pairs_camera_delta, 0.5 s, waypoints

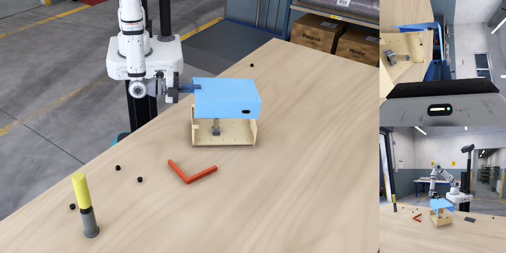R 30 -146 1458, 100 1 8, 5 -82 -57, 1. Base. Camera 978, 0 -80 -60

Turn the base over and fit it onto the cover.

position x=-7 y=+28 z=+12 rotation rx=+2.1 ry=+3.9 rz=-1.6 grip=-1 | base forward=+0 left=+0 turn_left=+0.0
